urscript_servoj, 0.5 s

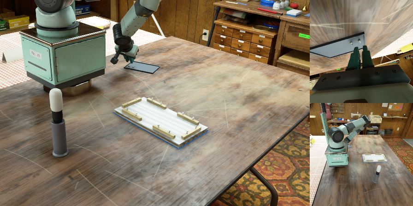R joints -29 74 37 139 -13 -36 -59, 20 344 41, -34 58 -74, -92 -36 15, 11. Camera 1155 -823 655, -57 68 -46, 75 66 5
servoj([-0.5073, 1.2859, 0.6372, 2.4233, -0.2216, -0.6306, -1.0288])
rq_move(224)

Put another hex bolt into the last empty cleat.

servoj([-0.5112, 1.3127, 0.6240, 2.4075, -0.2341, -0.6379, -1.0341])
